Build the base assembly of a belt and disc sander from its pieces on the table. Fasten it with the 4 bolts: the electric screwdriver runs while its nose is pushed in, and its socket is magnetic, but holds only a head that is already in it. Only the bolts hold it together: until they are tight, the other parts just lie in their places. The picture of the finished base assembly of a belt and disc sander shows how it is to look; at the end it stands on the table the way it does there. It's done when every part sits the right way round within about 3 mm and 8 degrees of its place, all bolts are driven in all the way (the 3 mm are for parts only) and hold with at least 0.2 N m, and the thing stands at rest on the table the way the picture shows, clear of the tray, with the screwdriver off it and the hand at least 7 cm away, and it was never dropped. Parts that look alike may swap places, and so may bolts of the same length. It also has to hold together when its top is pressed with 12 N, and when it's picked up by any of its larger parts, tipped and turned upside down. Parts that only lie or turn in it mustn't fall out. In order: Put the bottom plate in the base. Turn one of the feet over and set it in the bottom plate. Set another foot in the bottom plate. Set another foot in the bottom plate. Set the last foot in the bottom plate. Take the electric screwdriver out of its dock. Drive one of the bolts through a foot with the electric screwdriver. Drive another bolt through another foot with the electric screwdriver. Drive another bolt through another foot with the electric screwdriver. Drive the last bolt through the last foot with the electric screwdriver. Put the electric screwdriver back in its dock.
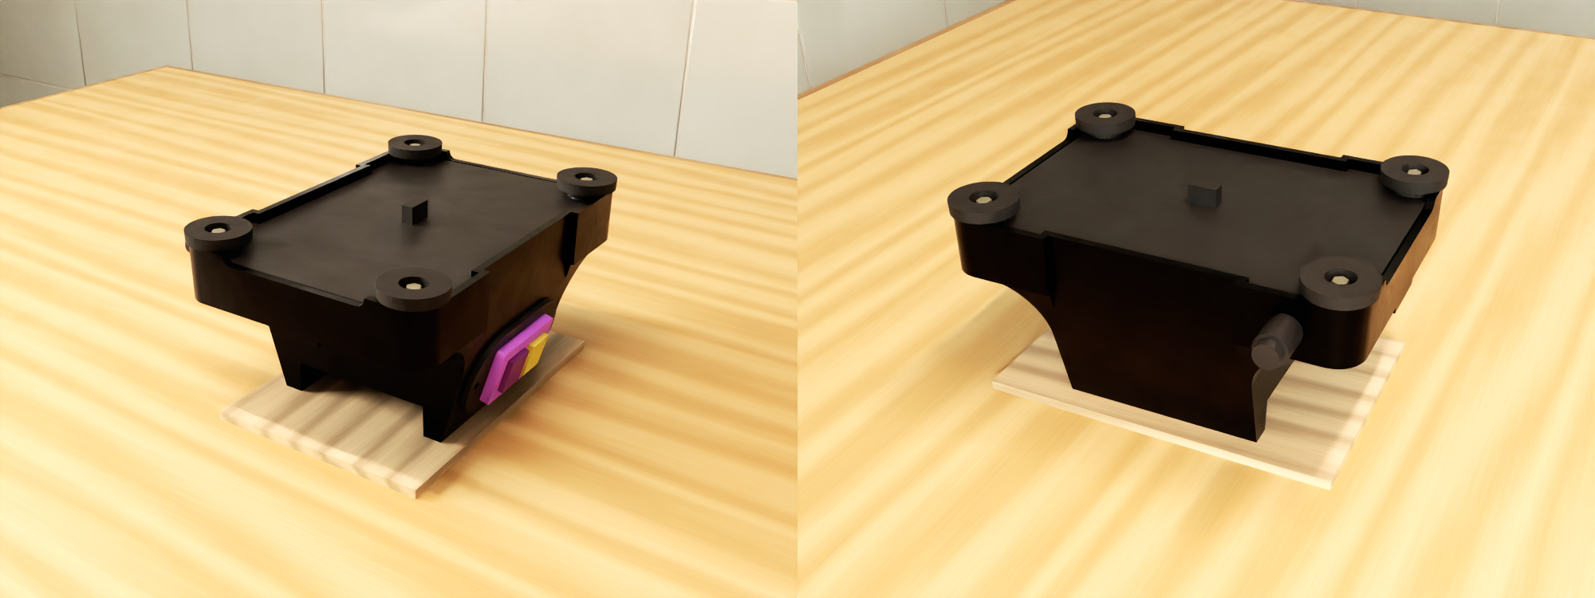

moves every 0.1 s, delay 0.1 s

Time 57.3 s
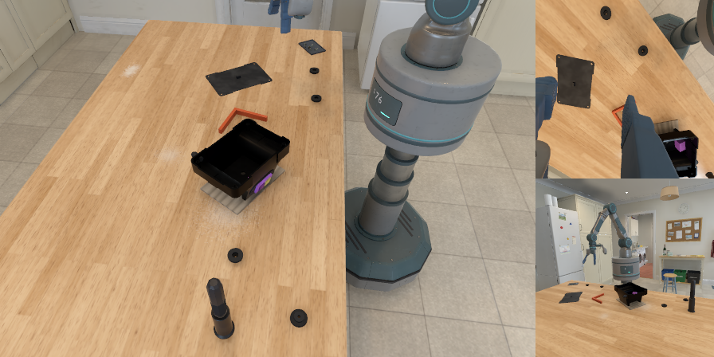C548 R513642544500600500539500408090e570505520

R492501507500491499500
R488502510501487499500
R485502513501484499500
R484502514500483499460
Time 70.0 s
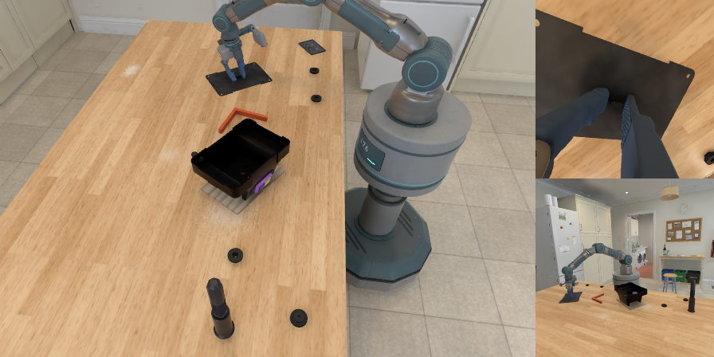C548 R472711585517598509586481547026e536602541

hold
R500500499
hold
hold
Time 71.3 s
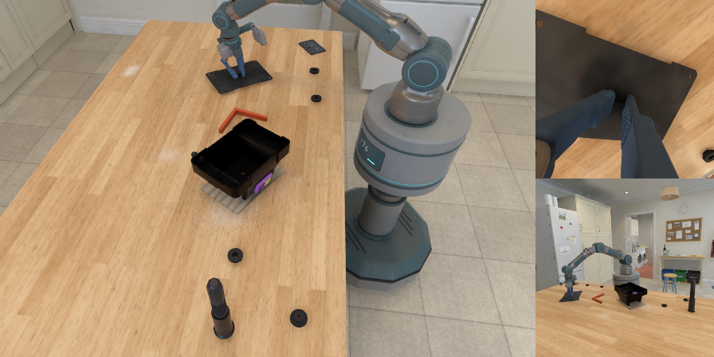C548 R471709585516598509586481547017e537601541

R501497499
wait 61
R501493499
R501487499
R501479491
R500473479500499500500
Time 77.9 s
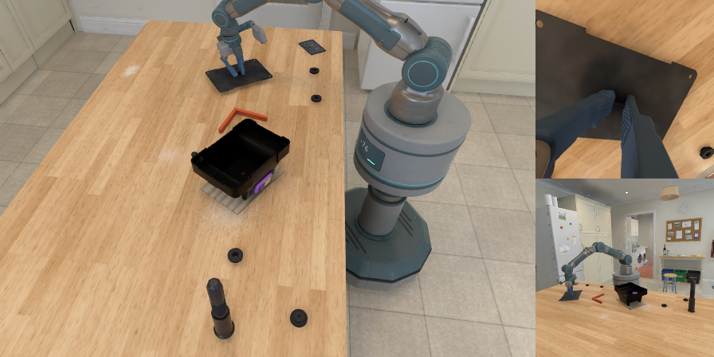C548 R471705584516598509586482547017e537598540

R499472465500497500500
R499474455500496499500
R500478450500496499500
R501480448499496500500
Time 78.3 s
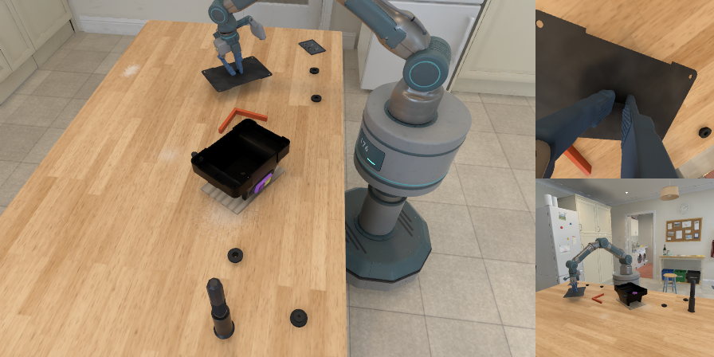C548 R471695566516598511583481552017e540587529

R502481448499496500500
R502481448499496500500
R502481448499496500500
R502481449499496500500
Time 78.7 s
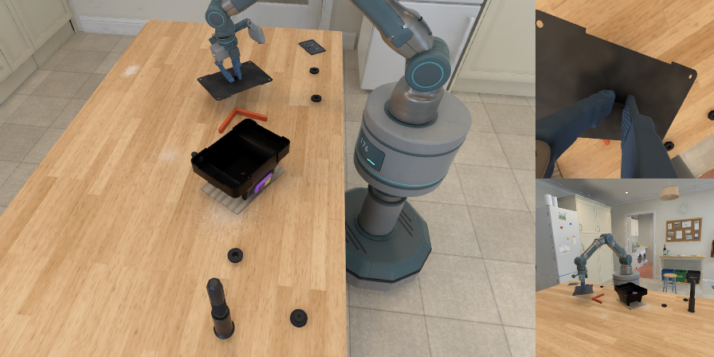C548 R471687543515598511580481557017e543578517

R503480449500496500500
R504479448500496500500
R504479448499496500500
R505480449499496500500
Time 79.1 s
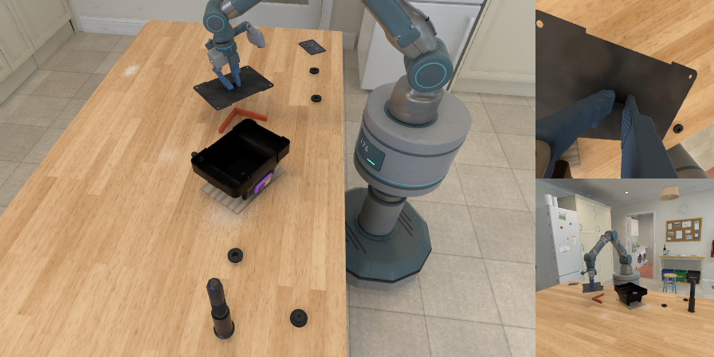C548 R472679521514598512576481562017e547572506

R505480449499496499500
R506480449499496499500
R506482448500496500500
R507484448500496500500
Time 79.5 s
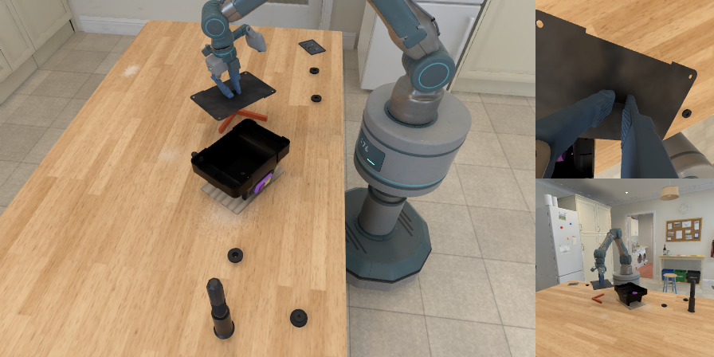C548 R475672499514598513572481566017e551568495

R508487447499495500500
R508488447499495500500
R509491447499496500500
R509494447499496500500
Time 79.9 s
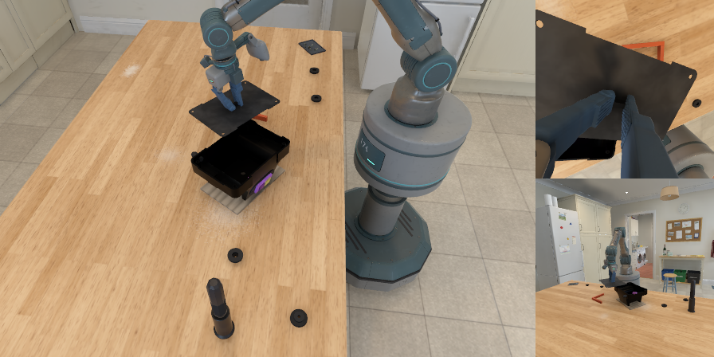C548 R478668476513598514568481571017e555566485

R509498447500496500500
R510501447500495500500
R510507451499496500500
R509512458499497500500
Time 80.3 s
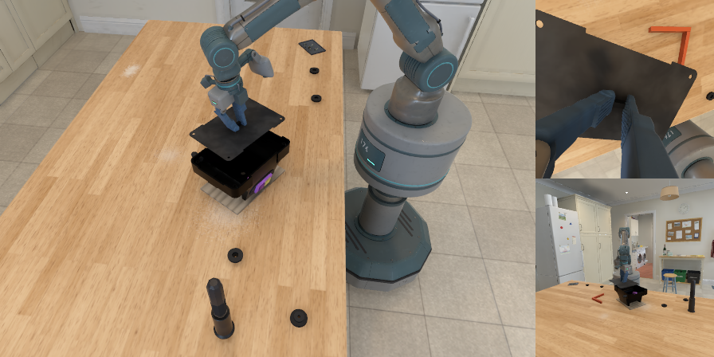C548 R482669453513598515563480575017e555568475

R506516472499497500500
R504517485
R502513495
R501507500
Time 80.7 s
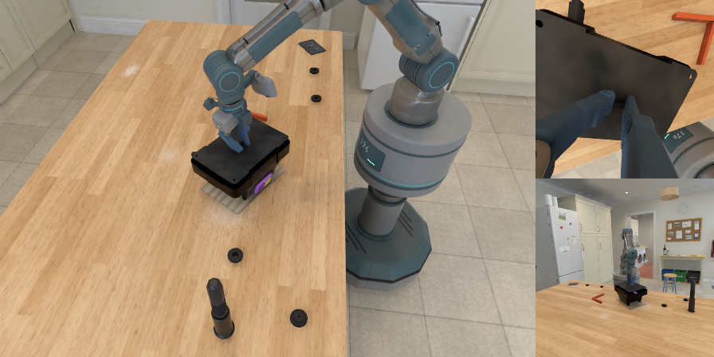C548 R484677444512598515561481577017e554571470

hold
R501498501
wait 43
R501498500
R501500500500500501500
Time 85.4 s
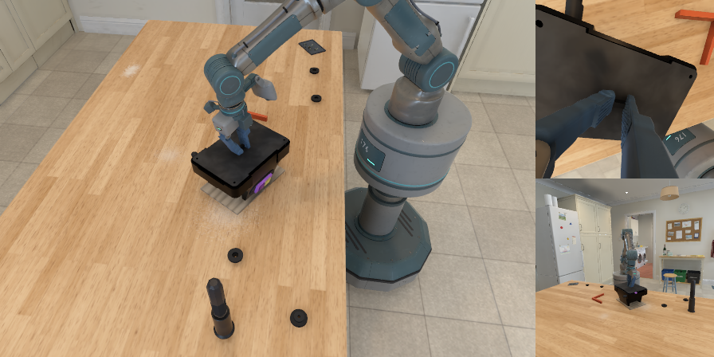C548 R484678445512598515561481577017e553571470

R500501500
R500501500500500501500
R501501501
R502500501
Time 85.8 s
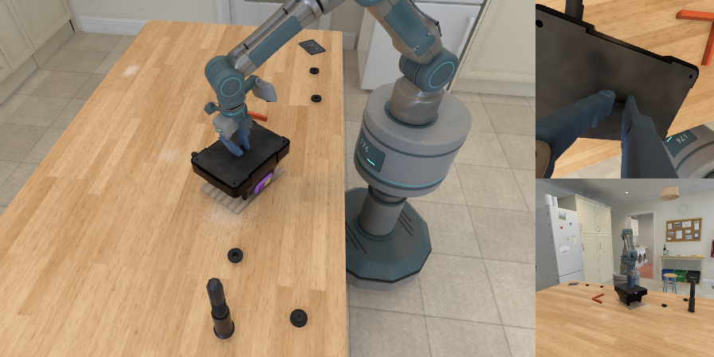C548 R483679444511598515561481577017e553572470

R501499500
R501499500
R501499501
hold
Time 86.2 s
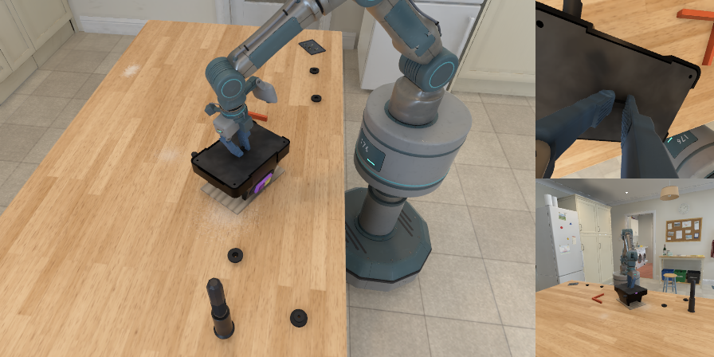C548 R484680445511598515561481577017e553572470

R501499502
hold
R500499501
R500499500
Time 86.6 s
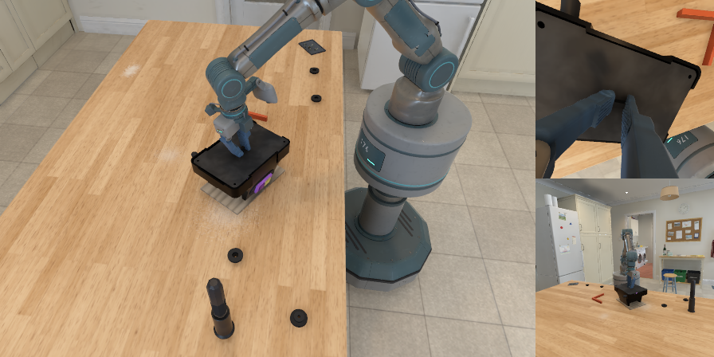C548 R484680445511598515561481577017e553572470

R500499500
R501500500
R501500500
R501498500500500500500
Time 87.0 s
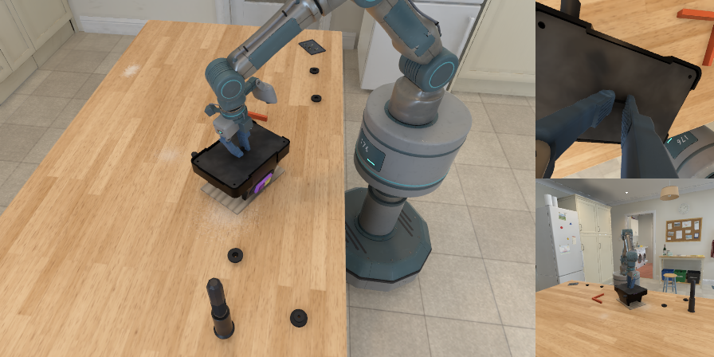C548 R483681445511598515561482577017e553572470

hold
hold
R501497501
hold
hold
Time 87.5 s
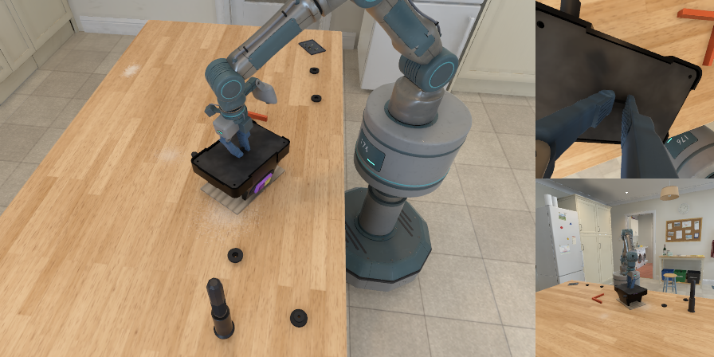C548 R483681445512598515561481577017e553572470

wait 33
R500498499
hold
hold
hold
hold
R501498501
R501499501
hold
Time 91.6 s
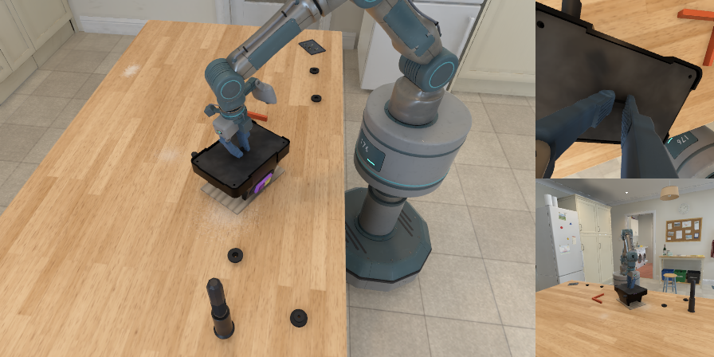C548 R483681445512598515561481577017e553572470

R501499500
R501500500
hold
R501500501
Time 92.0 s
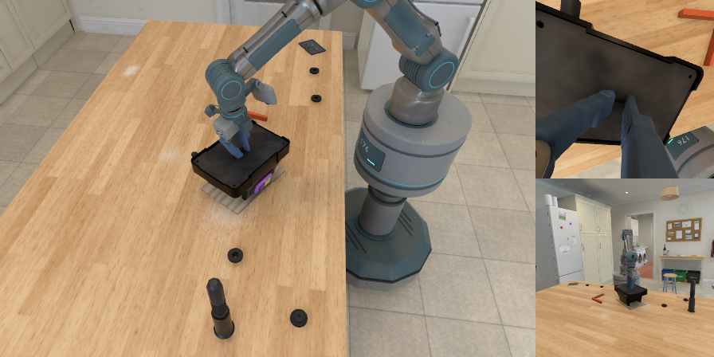C548 R483682445511598515561481577017e553572469

hold
R501498500
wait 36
R501499501500500500514
R501498501500500500504
hold
R501497501
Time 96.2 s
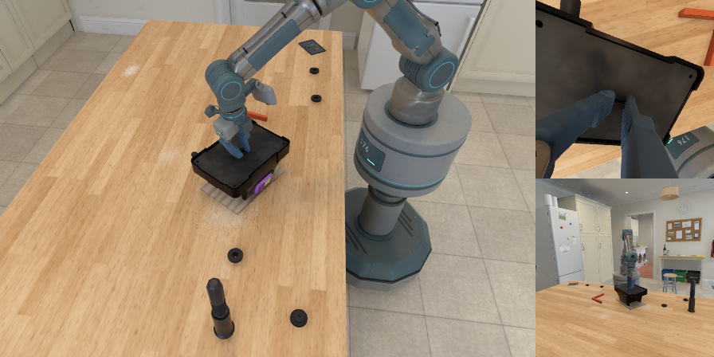C548 R483681445512598515561481577025e553572469

R502497501
R502496501
R501494501
R501493501
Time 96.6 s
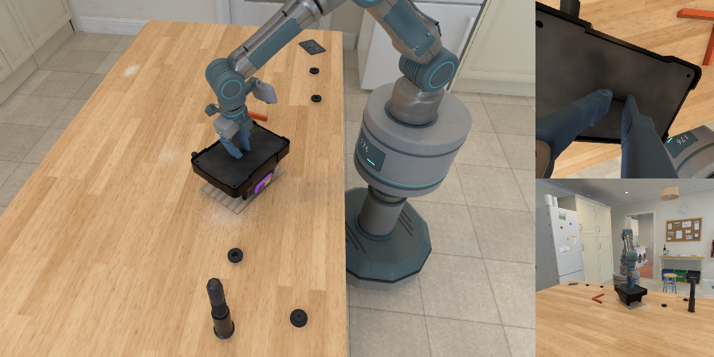C548 R484680445512598515561481577021e553572470

R501494501
hold
hold
hold
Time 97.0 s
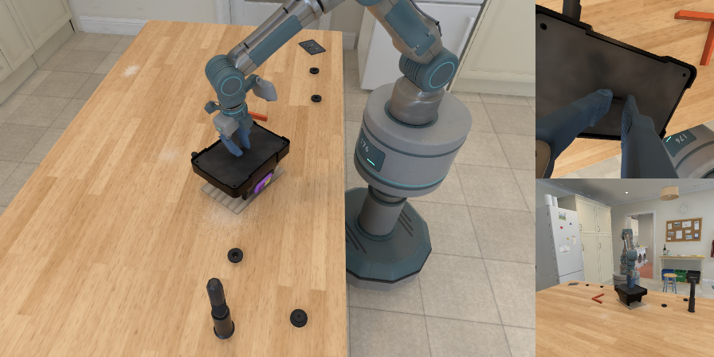C548 R484679445512598515561481577021e553571470

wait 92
R501496500
R500491499
R501484493502499501500
R503478484505498502500
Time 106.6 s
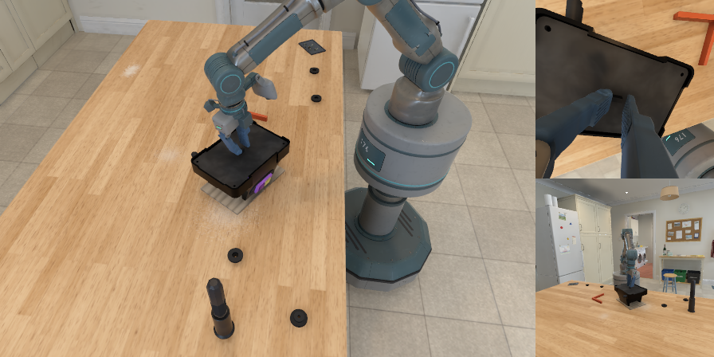C548 R483675444511598516561481577021e554571469

R507477473509497503500
R511482462513495505500
R514491455515494507531
R515497453515493509500
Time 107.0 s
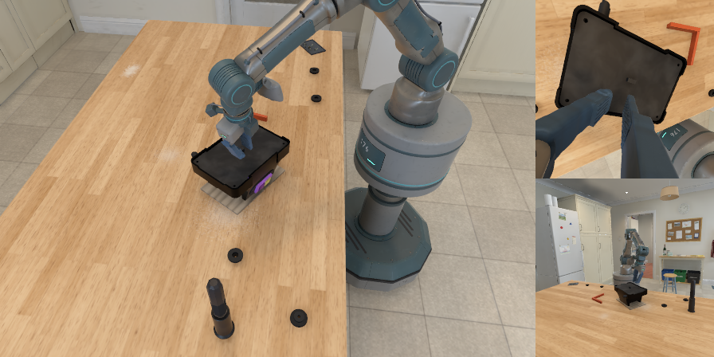C548 R487668429502594533557471577021e559573458

R515502454513493511500
R515507455512493512500
R514511456511493513500
R514514456510493513500
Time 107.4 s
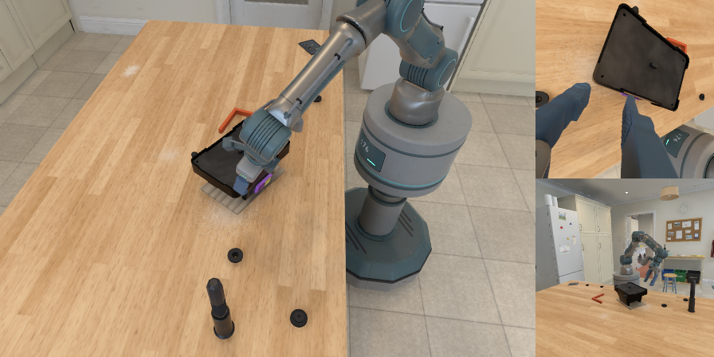C548 R494671408482585550555467577052e565580441

R515516456508492514500
R515517456507492515500
R515518457506492516500
R515518457504492516500
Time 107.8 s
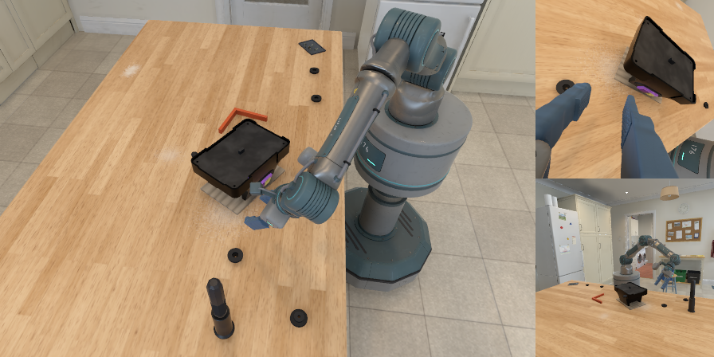C548 R500679389459572556553469579052e573591425

R516518456503491516500
R516517457502491516500
R517516457500490516500
R517514457499490516500
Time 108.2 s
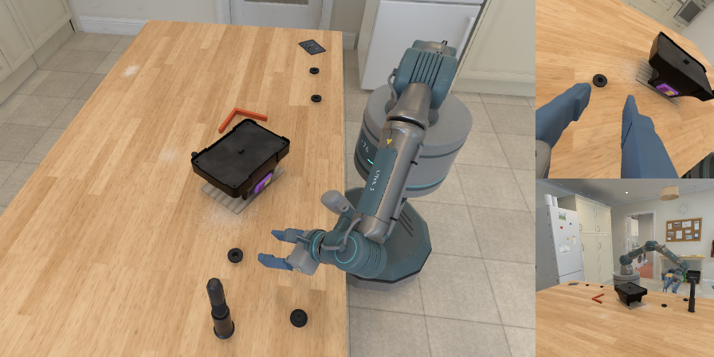C548 R507687369436558551549479585052e582604413

R517513458498490516500
R517514459498490515500
R517515463497490514500
R516516467497490513500
